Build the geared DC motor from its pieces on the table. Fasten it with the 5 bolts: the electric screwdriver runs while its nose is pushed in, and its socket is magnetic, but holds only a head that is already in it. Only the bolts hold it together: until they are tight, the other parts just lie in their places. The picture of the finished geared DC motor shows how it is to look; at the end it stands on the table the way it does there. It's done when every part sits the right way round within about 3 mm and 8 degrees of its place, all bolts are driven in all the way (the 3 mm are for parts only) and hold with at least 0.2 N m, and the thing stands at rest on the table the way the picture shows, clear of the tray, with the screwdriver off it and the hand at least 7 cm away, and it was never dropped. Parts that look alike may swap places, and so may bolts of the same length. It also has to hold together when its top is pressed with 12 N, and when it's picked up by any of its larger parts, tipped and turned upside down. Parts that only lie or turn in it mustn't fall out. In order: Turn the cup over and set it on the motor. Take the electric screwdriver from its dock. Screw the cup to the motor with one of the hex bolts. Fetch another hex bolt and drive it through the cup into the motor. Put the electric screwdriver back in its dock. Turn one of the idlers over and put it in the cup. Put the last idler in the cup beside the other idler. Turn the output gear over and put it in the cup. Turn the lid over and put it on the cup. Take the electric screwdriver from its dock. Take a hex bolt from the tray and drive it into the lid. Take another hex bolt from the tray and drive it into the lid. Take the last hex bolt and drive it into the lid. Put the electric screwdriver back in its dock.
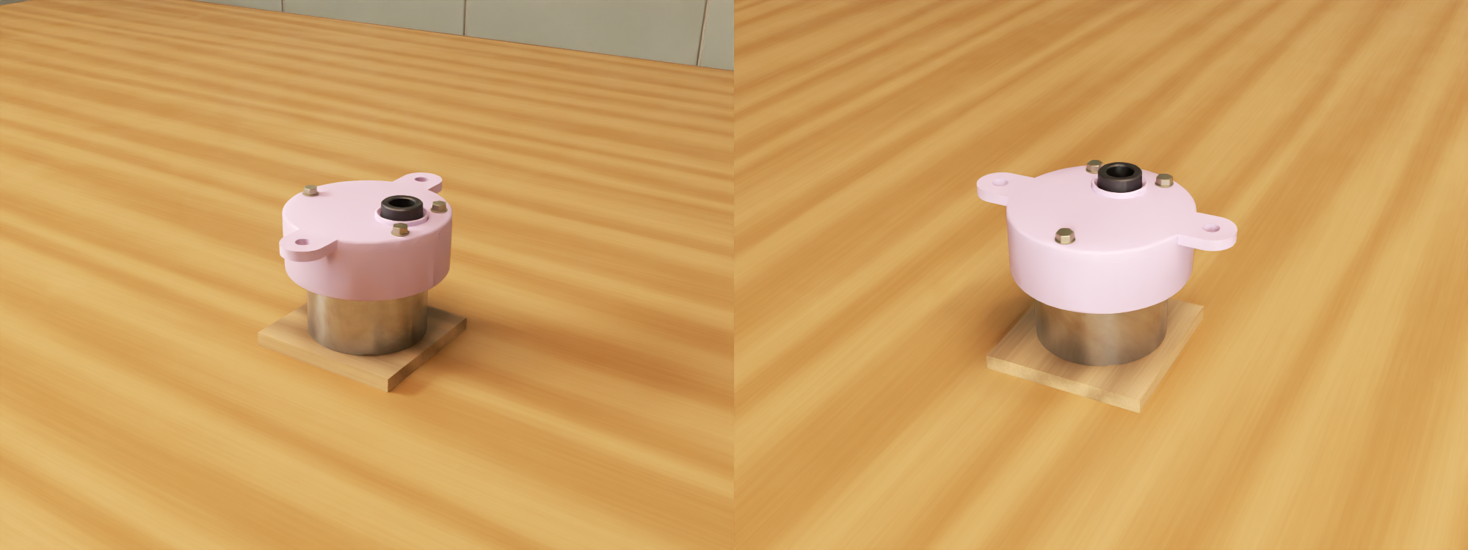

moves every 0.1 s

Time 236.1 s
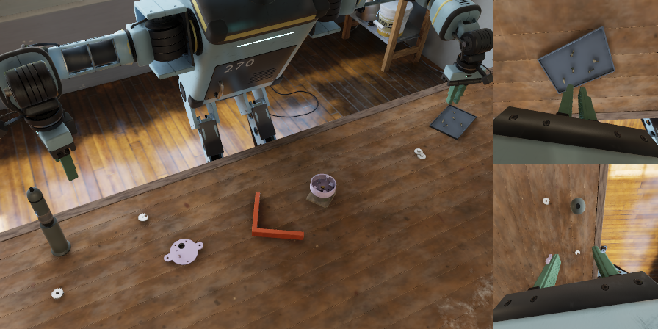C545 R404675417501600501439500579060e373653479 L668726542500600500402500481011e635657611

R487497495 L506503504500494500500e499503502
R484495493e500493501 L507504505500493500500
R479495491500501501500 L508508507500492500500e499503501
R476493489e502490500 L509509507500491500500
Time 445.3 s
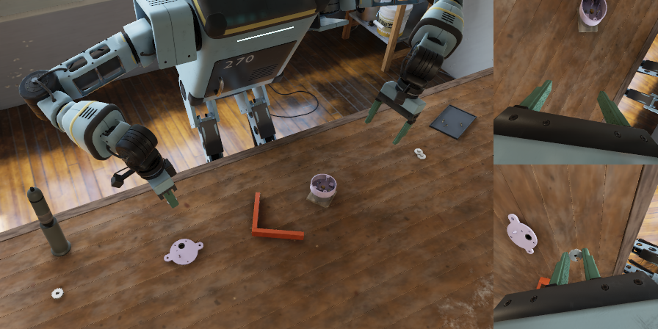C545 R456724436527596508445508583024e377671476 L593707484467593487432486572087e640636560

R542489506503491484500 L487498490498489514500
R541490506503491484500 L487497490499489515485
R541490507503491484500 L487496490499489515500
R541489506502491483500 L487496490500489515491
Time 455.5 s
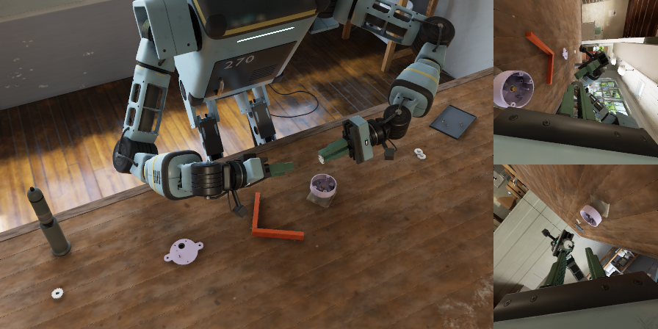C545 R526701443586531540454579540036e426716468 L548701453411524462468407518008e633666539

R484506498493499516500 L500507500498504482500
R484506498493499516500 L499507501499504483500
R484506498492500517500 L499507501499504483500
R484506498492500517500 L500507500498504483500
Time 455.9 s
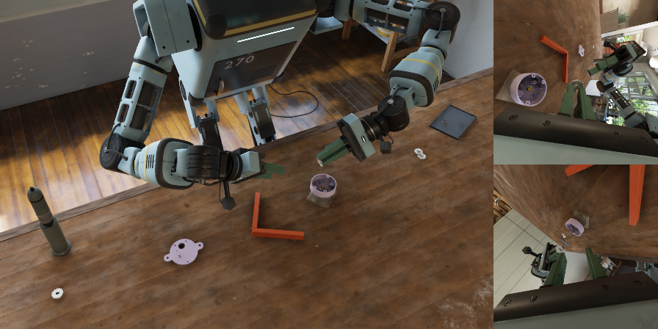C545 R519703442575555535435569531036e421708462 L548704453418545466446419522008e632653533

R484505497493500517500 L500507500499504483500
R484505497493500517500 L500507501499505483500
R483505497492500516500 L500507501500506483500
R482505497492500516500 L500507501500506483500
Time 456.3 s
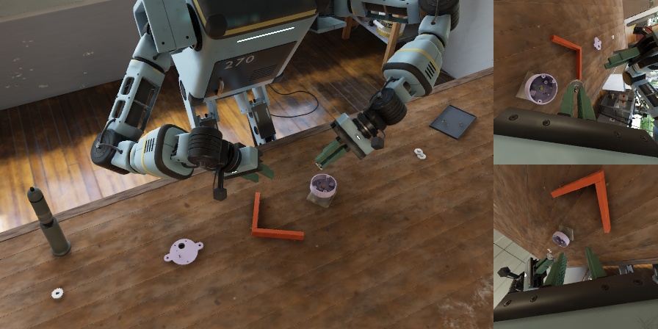C545 R512706440559576527420554524036e418700456 L548707453429564472430435528008e626639527

R483504497493500517500 L500507501500506483500e476464483
R483503497493500517500 L501507501500507483500
R483503497493500516500 L501506500501507484500
R482504497493499517500e500483487 L501507501502507484500
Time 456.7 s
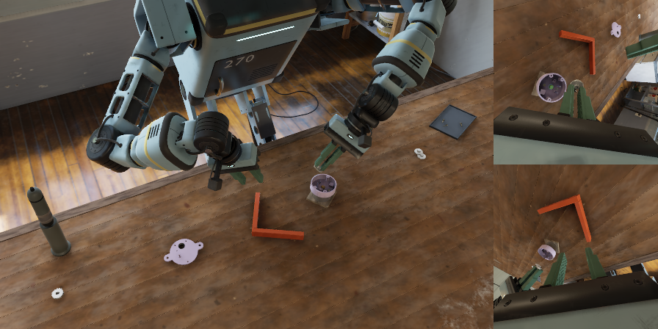C545 R504707439538591518408535519036e418694452 L548710454444580479419453535008e616625520

R482503497492499517500e498477486 L501505501502508484500
R482502497492500516500e498476488 L501505501502509484500e475485488
R483502497492500516500e500477489 L501504501502508485500e479490489
R483503497493500517500e502478490 L502506502503508485500e480494489
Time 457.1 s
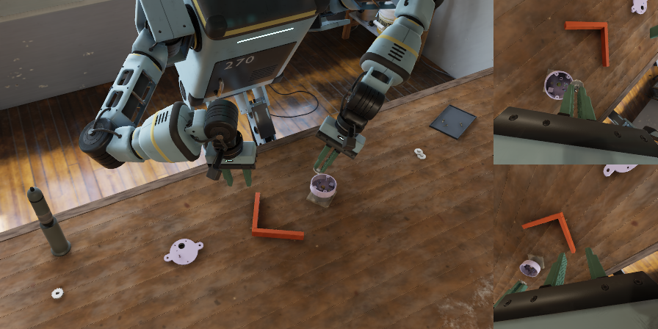C545 R496709438514599506402513515036e418684447 L549712454463592488415471544008e605618515

R484501497494500515500e502479492 L502505501503509485500e480496489
R487501497495500511500e501482494 L501505500503509485500e481498489
R492501499497500507500 L501505500503509485500e481500489
L502504501503509485500e482502489
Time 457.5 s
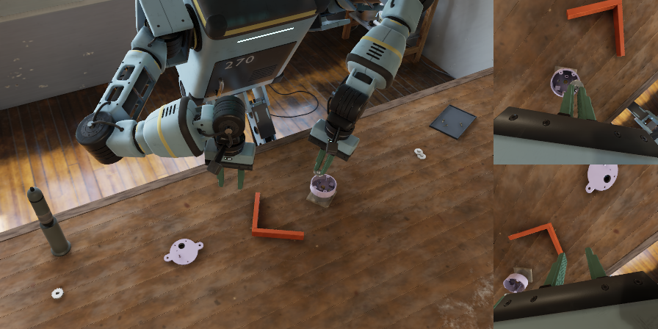C545 R492709437500600500401500515036e418677444 L549715454483599496417488555008e597617510

L502508501502508485500e484506489
L502513501502508487500e485510487
L501516500502506491500e492515489
L500515500e500517493
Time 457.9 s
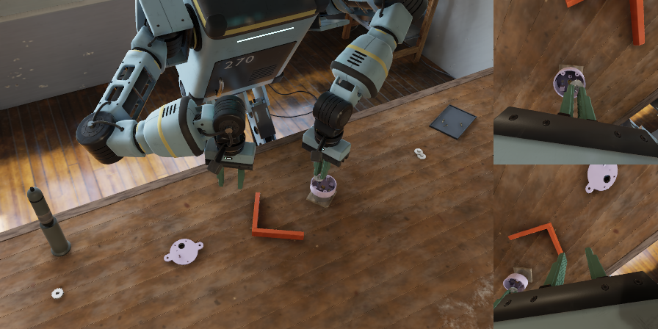C545 R492709437500600500401500515036e419677444 L550720455499600500422499563008e591621505

Re499499500 L500512501
L500503500500500500500e502504499
hold
hold
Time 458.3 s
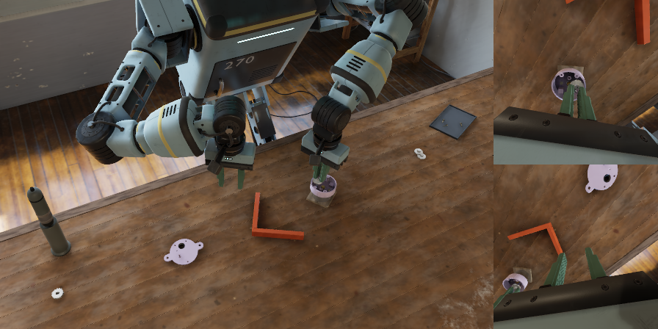C545 R492709437500600500401500515036e419677444 L550722455500600500422500563008e592625504

hold
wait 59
L500501500
L500503501500499500500
L500505501501499500500
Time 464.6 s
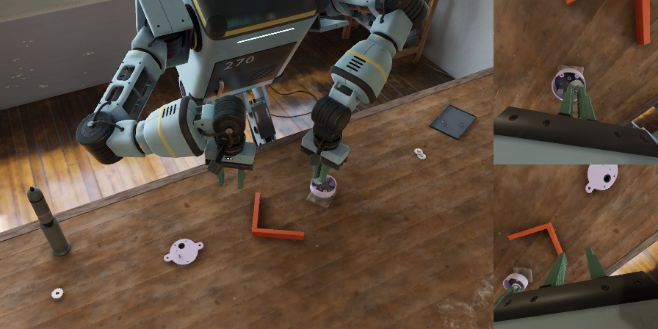C545 R492709437500600500401500515036e419677444 L550722455500600500422500562008e592625504

L500505501501499500500
L501505501
L500505501
L500505501500500501500
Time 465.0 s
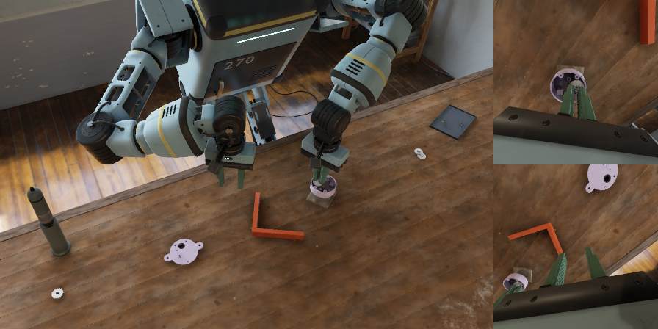C545 R492709437500600500401500515036e419677444 L550725455500600501421499562008e592626503

L500506500500500502500
L500507501500500503500
L500506501500500503500
L500505501
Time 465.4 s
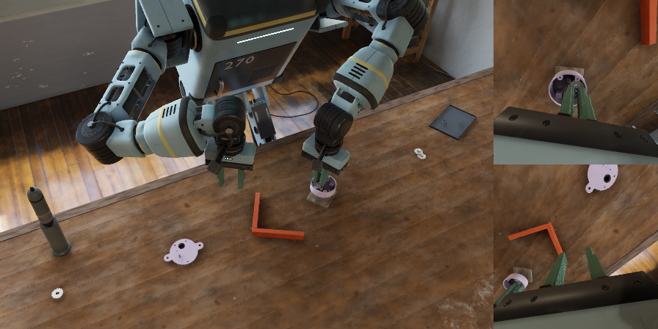C545 R492709437500600500401500515036e419677444 L550727455496600500421496562008e594628503

L500505501
L500505501501500498500
L500504501501500497500e497505497
hold
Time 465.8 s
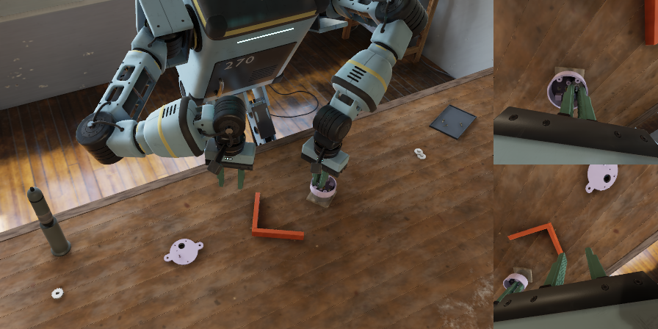C545 R492709437500600500401500515036e419677444 L550729455498600501421498561008e593630502

hold
hold
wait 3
L501501500500502500500
L501501499500504500514
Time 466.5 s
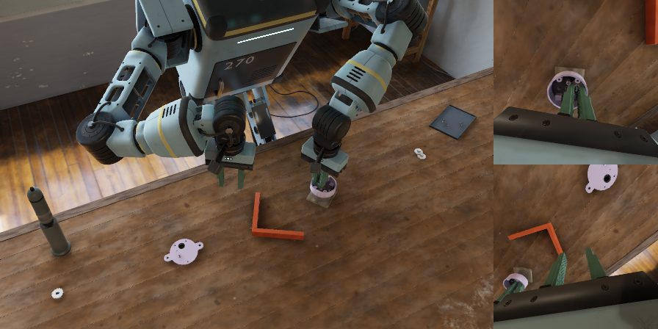C545 R492709437500600500401500515036e419677444 L550729455498600501422498562008e593630502

L501501499500505500505
L501501499500506500500
L501501500500506500500
L501501501500505500500
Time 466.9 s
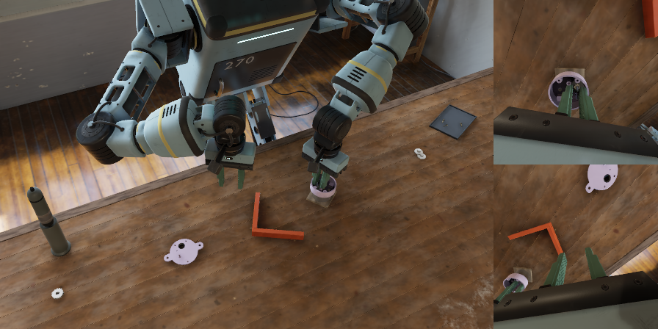C545 R492709437500600500401500515036e419677444 L551729455498600501427498569013e594631503

L502500502
hold
L501498501
L500496500
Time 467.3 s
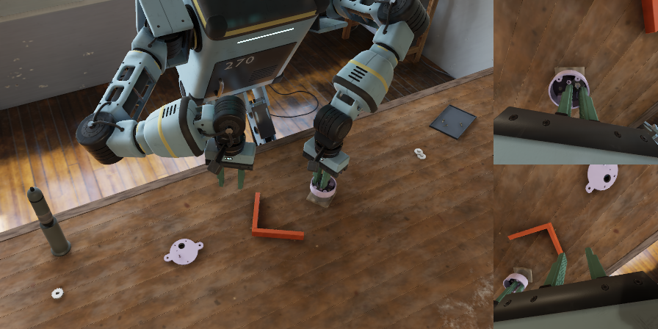C545 R492709437500600500401500515036e419677444 L551729455498600501429498570013e595631503

L500491500
L500486500
L500485500
L500487500500500500522
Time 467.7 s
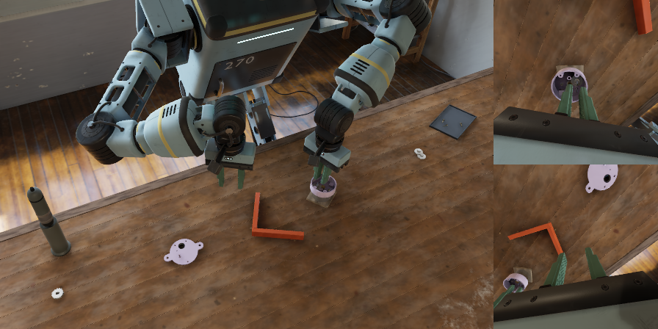C545 R492709437500600500401500515036e419677444 L551724455498600501429498570013e596628504

L500493500
hold
L500500499
hold
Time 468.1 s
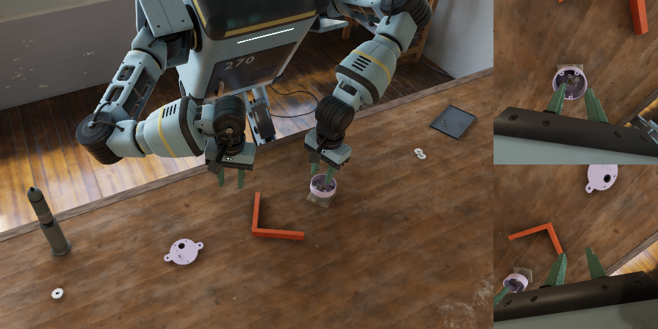C545 R492709437500600500401500515036e419677444 L551722455498600501429498570035e596627505

L500500500
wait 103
L501497501500501500500
L504490502500503500500
L510487504500507500500
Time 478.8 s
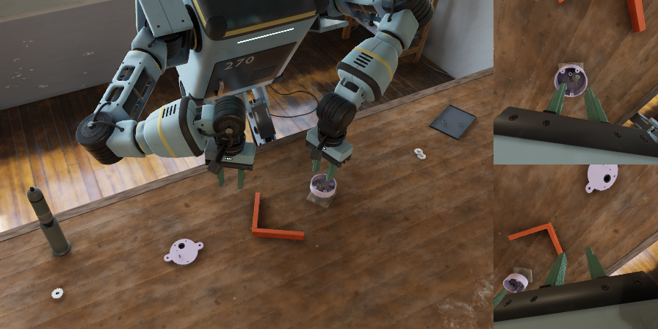C545 R492709437500600500401500515036e419677444 L552719456498600501431498573035e597626506

L518491508500513500500
L523496511500518500500
L525497512500519500500
L525497512500519500500
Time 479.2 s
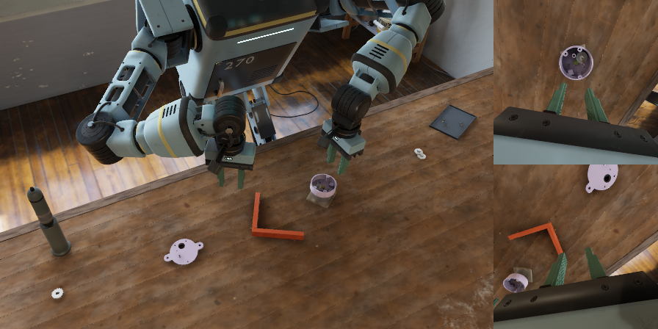C545 R492709437500600500401500515036e419677444 L562717461498600501452498588035e605625511

L525498511500518500500e519498515
L525498511500518500500
L525498511500519500500
L525500512500519500500
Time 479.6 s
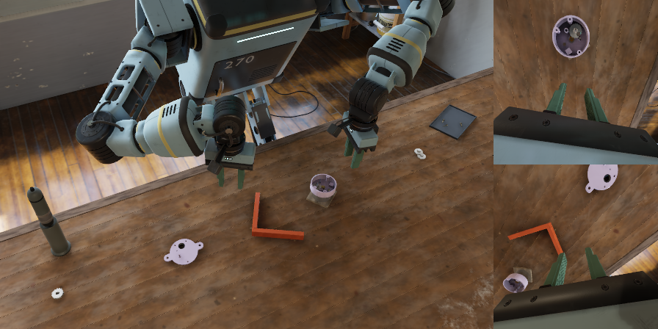C545 R492709437500600500401500515036e418676444 L573716466498600501479499598035e614625519

L524499512500518500500
L524500512500518500503
L524500512500518500500
L524501512500518500495
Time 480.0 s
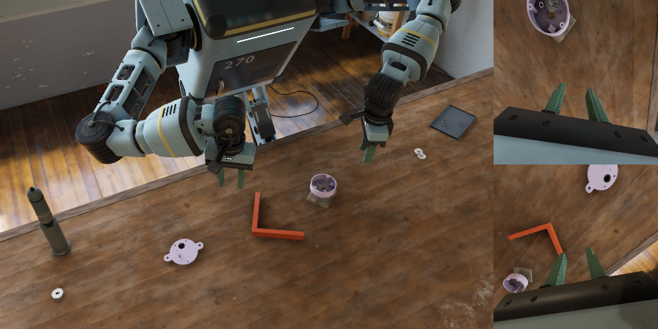C545 R492709437500600500401500515036e418676444 L584716471499600501507499600038e622626527

L524501512500519500500
L525502512500519500500e518512521
L525502512500518500500
L525503512500518499500
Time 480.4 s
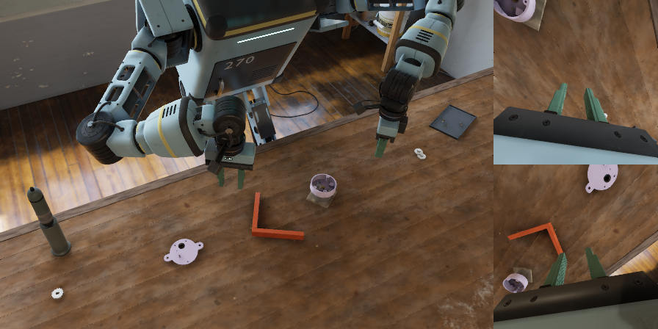C545 R492709437500600500401500515036e419677444 L595717477499600501534499594033e630631536

L524503511500518499500
L524504511500519500497
L524504512500519500500e514515522
L525505512500518500500
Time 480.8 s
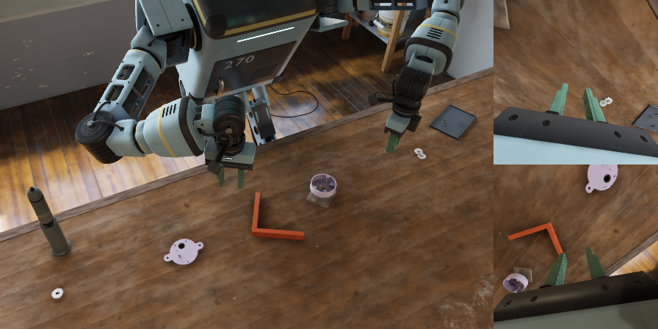C545 R492709437500600500401500515036e418676444 L605718482500600501559500580030e635635546

L525506511500518500500
L524506512500518500500
R500500499 L524505511500518500500
L524506512500519500500
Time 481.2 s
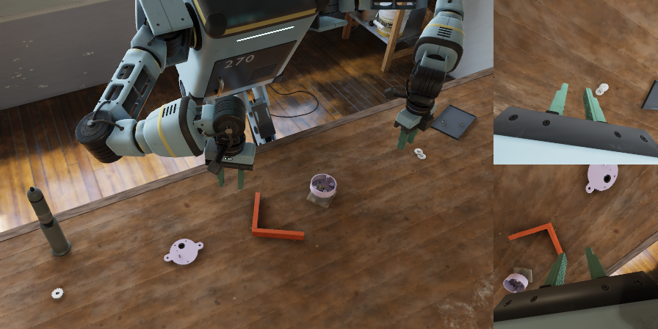C545 R492709437500600500401500515036e418676444 L616721487500600501579500561030e639639554

L525507512500519500500
L525507511500518499500e506512519
L525507511500518499500
L524509512500518500500
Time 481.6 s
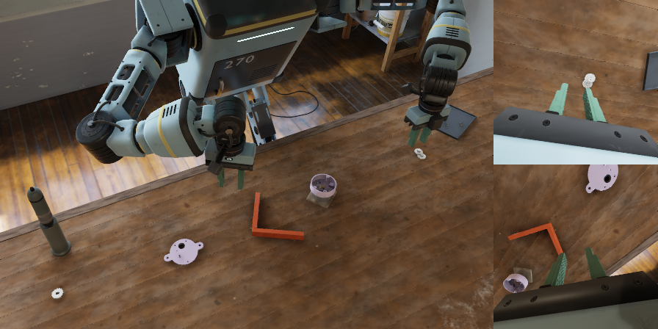C545 R492709437500600500401500515036e419676444 L627724492500600501593499537030e641643562

L522513511500517500500
L517518509500514500500
L509518505
L503514501500502500500
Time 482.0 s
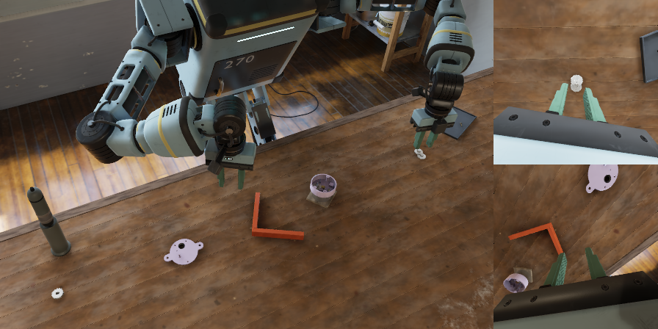C545 R492709437500600500401500515036e419676444 L633731496500600501598500521030e642647566

hold
L500501500
hold
hold
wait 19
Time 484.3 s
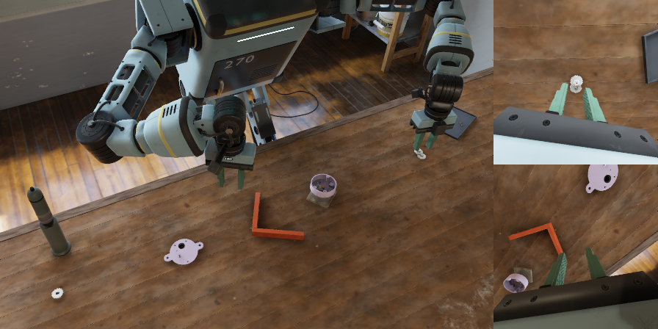C545 R492709437500600500401500515036e419676444 L633732496500600501598500521030e642647566

L500501500500500500495
L500505500499501500500
L500511500499501500493
L499512500
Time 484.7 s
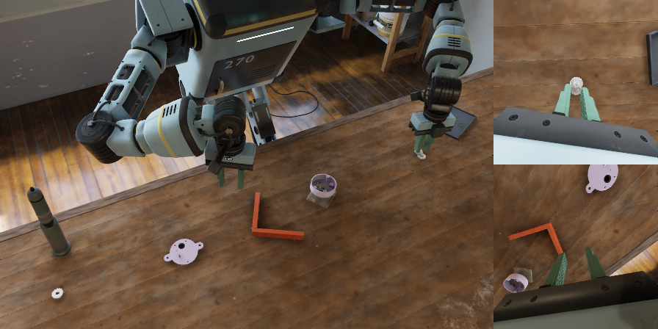C545 R492709437500600500401500515036e419676444 L633735496500600500598500520018e642648566

L499510499
L500507499
hold
hold
